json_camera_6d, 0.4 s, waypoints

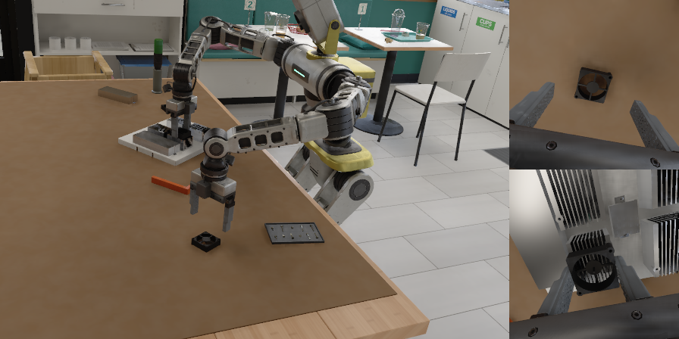R -255 -131 1891, -10 90 43, 53 -33 78, 52. L -114 123 1399, -11 89 45, 78 35 -51, 100. Base. Camera 818, 11 -89 -44
{"right": {"position": [-0.255, -0.131, 1.891], "rotation": [-0.844, -0.304, 0.442, 0.528, -0.325, 0.785], "gripper": 0.052}, "left": {"position": [-0.114, 0.123, 1.399], "rotation": [0.611, -0.294, 0.735, 0.784, 0.351, -0.512], "gripper": 0.100}, "base": [0.000, 0.000, 0.000]}

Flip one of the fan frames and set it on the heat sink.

{"right": {"position": [-0.255, -0.131, 1.891], "rotation": [-0.844, -0.304, 0.442, 0.528, -0.325, 0.785], "gripper": 0.067}, "left": {"position": [-0.114, 0.123, 1.399], "rotation": [0.611, -0.294, 0.735, 0.784, 0.351, -0.512], "gripper": 0.100}, "base": [0.000, 0.000, 0.000]}
